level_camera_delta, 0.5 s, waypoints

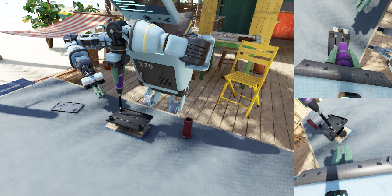R -225 472 899, 52 53 -67, -85 23 -48, 10. L -112 333 797, -1 100 0, 48 0 88, 33. Base. Camera 566, 2 47 88, 100 -4 0

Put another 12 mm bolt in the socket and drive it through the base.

R490503503511501499500 L500505500500500500467 B500500500
